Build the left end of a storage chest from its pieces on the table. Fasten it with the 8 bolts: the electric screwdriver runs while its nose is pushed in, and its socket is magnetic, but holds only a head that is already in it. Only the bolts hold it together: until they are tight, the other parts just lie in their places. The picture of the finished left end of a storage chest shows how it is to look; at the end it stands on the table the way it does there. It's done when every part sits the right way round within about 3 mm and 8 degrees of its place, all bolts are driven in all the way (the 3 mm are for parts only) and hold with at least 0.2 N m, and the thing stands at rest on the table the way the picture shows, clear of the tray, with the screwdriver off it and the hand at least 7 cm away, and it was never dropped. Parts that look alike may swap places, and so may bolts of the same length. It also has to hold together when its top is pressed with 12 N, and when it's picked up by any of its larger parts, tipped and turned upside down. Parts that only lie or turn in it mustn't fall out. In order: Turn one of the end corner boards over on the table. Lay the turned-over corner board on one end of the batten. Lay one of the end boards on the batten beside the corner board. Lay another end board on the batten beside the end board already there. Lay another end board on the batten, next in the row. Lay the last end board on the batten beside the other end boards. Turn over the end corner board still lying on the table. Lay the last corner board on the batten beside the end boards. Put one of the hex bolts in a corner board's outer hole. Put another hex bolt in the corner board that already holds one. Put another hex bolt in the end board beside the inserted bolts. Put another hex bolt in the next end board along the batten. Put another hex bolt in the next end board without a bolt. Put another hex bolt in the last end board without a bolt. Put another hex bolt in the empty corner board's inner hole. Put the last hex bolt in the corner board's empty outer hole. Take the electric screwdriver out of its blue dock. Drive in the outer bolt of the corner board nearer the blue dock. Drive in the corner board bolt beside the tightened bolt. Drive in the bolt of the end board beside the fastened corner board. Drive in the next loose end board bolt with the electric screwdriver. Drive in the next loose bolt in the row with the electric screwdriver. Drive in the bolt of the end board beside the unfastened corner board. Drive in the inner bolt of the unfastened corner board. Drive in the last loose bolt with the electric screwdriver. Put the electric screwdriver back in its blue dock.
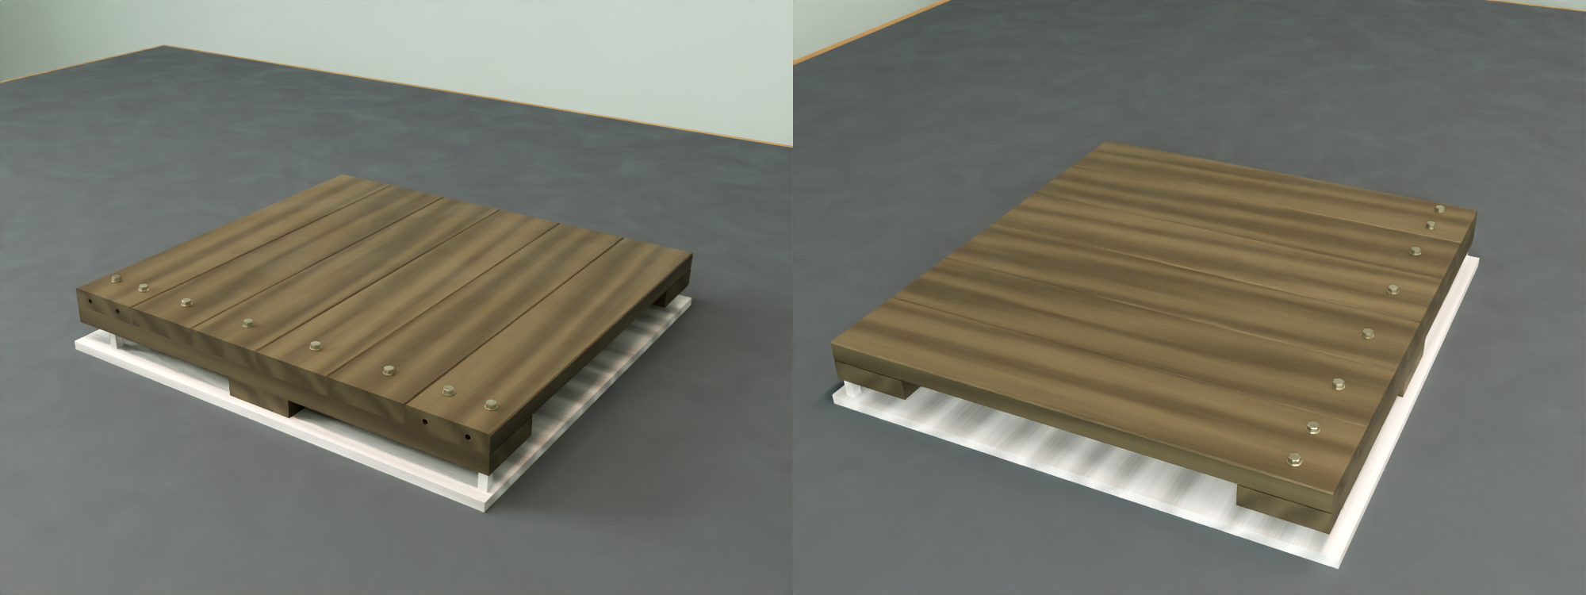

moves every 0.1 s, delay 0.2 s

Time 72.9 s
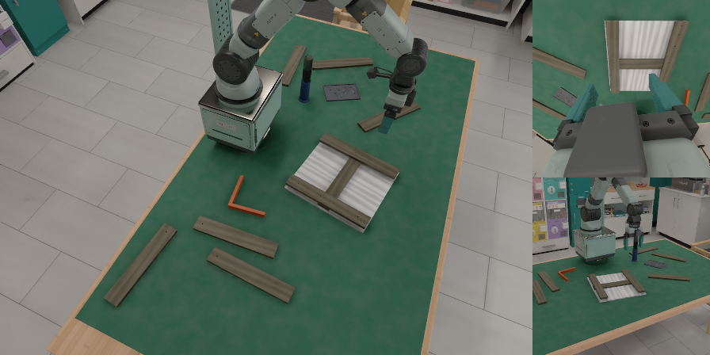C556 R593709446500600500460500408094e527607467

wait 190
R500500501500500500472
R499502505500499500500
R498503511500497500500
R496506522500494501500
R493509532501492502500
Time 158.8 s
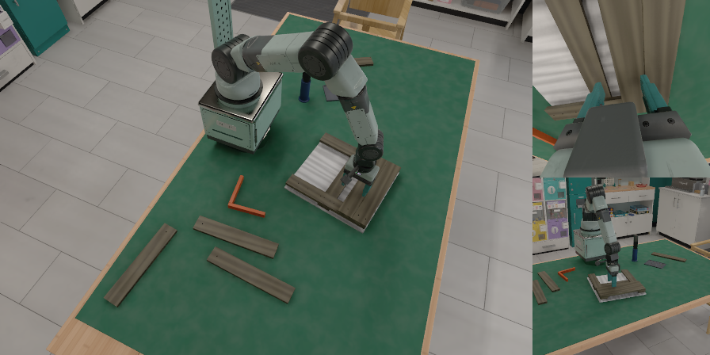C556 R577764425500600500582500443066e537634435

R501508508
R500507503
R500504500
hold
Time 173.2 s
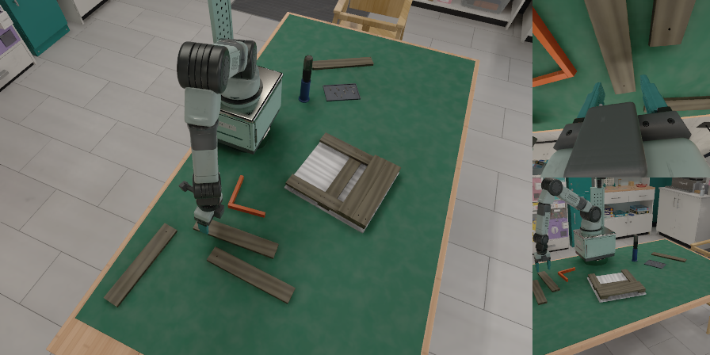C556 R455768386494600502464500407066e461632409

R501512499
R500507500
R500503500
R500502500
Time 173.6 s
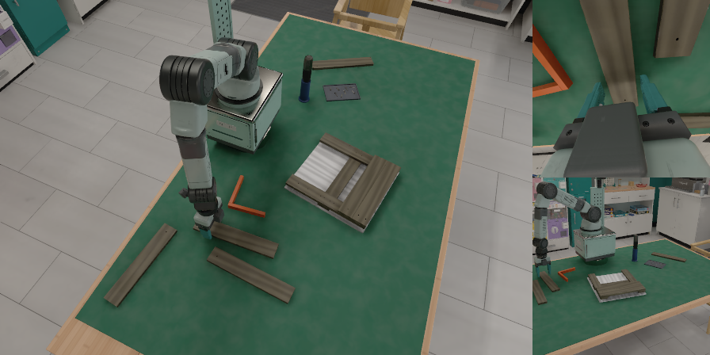C556 R456775386500600500464500407066e457637407

hold
hold
R500500501499500500460
R500500501499500500460
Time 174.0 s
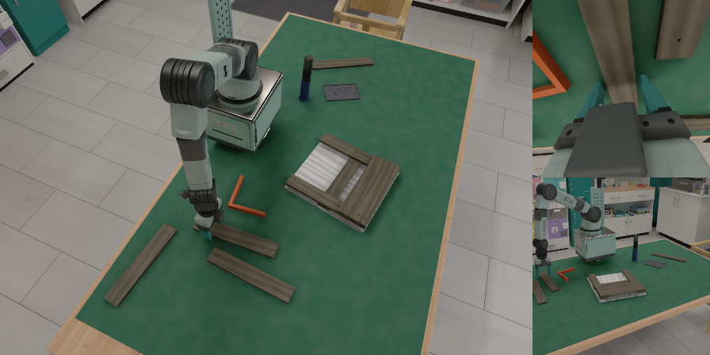C556 R456775386500600500464500407066e457638406

R500500500500500500460
R500500500500500500460
R500500500500500500490
R500500500500500500490
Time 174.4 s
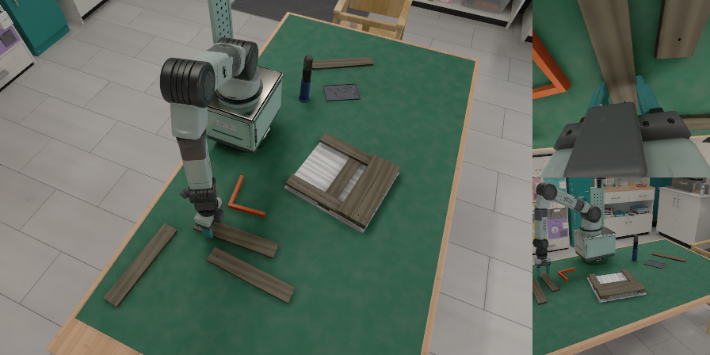C556 R456775386500600500464500407052e457637407

R500500500500500500490
hold
hold
hold
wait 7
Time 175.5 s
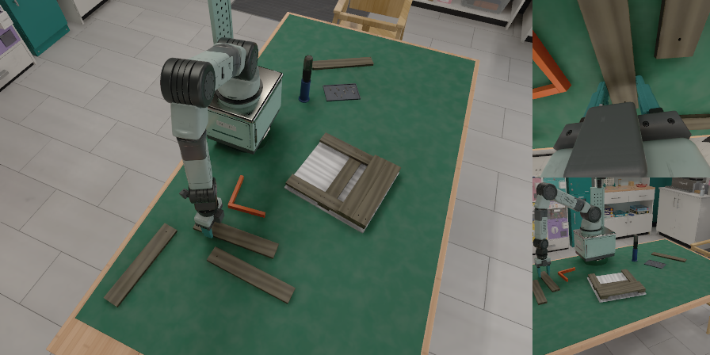C556 R456775386500600500464500407051e457637407

hold
hold
hold
hold
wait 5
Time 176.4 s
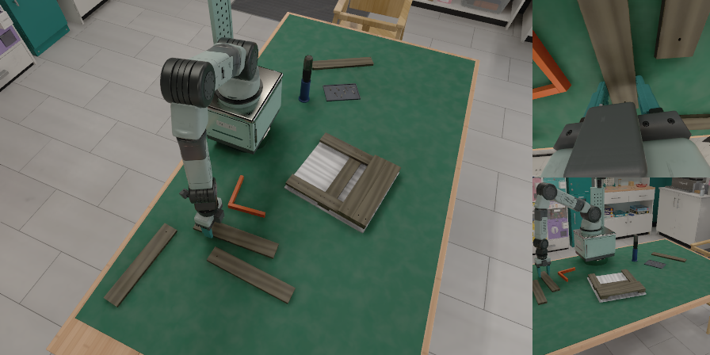C556 R456775386500600500464500407051e457637407

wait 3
R500496500
R500489500
R503479501500499500500
R508469503500497499500
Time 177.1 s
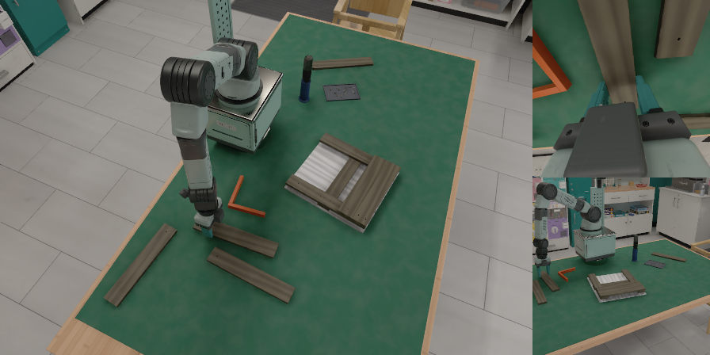C556 R456773386500600500464500407051e457636407

R520469506500492499500
R535475510500487500500
R546485512500484500500
R550493512500482500500
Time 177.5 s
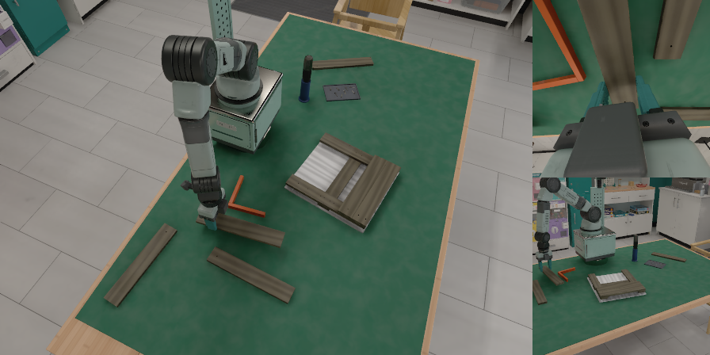C556 R464762388500600500475499403051e463625414

R549498512501482500500
R548498512501483500500
R550497512500482499500
R550497512500482499500
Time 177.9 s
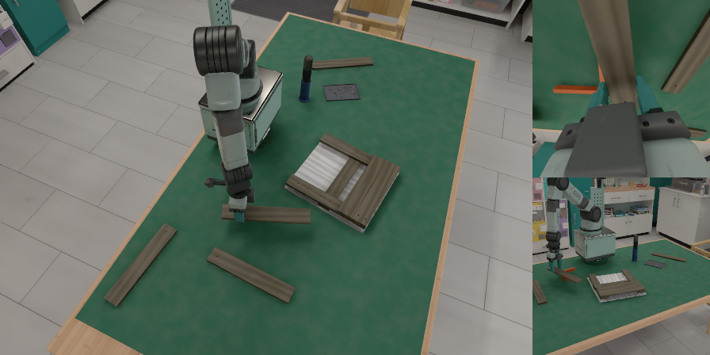C556 R485760394499600500500500400051e479622415

R550497512500482499500
R549496511500482499500
R549496512500482499500
R549497512500483500500
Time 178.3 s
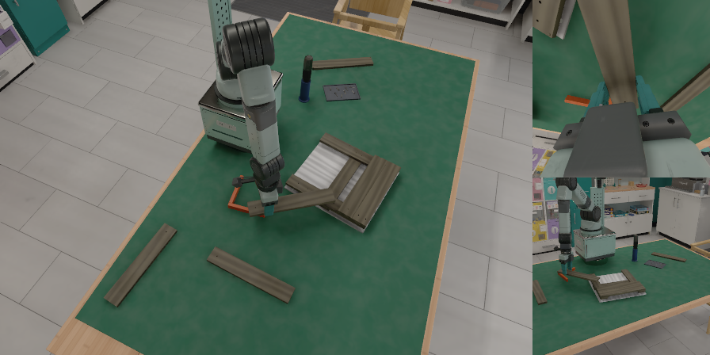C556 R506758399500600500527500404051e494621418

R550497513500482500500
R549497513500482499500
R548497512500482499500e527503511
R549497512500482499500
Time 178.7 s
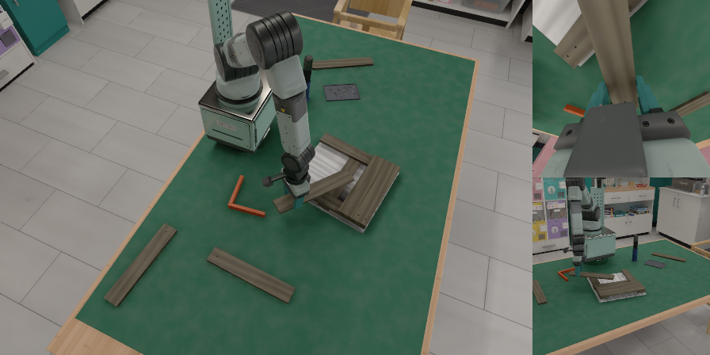C556 R526757404500600500551500414051e507621423

R548497512500483500500
R549497513500482500500
R547500513500483499500
R542504511500485499500
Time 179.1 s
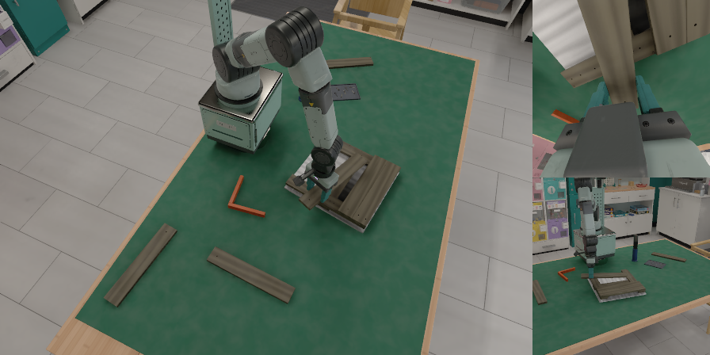C556 R547756409500600500572500431051e518623427

R528508507500490499500
R515512503
R505510500
hold
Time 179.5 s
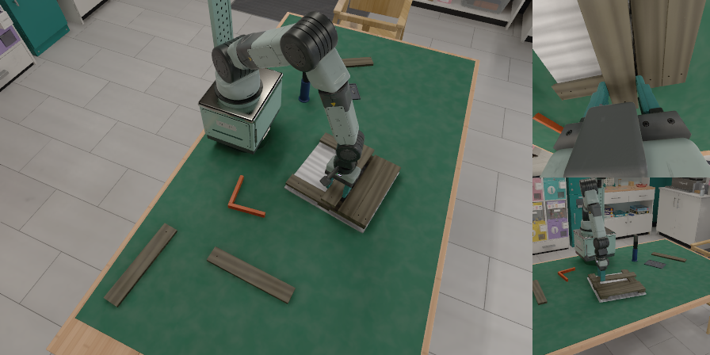C556 R560760413501600500582499443051e525628428

R500500500500500500500
hold
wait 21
R502501502501499500500
R503504504
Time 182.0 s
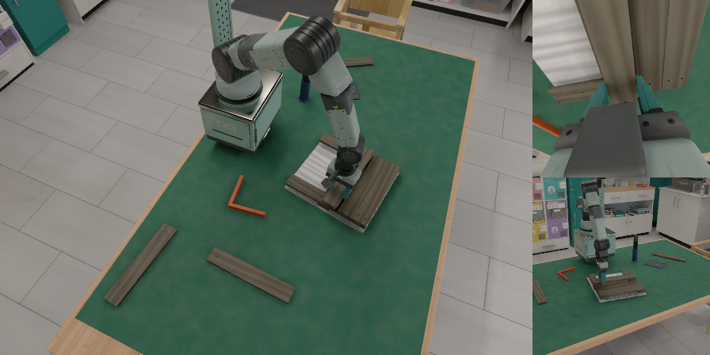C556 R560760413501600499582499443051e526629428

R504507505
R504510505500500500500
R503510503
R502508502
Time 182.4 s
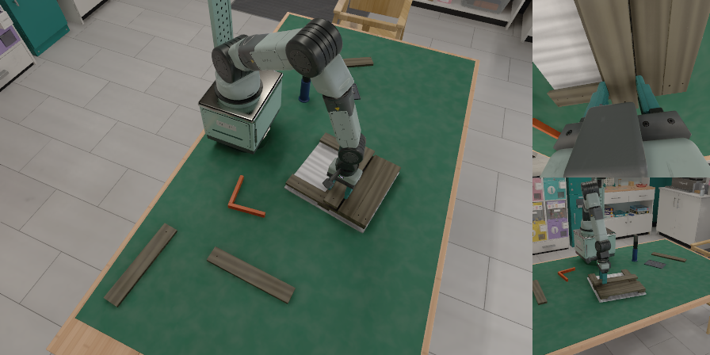C556 R562764414500600500582500443051e528631428

R501505501
R501503500
R501502499
R502502499
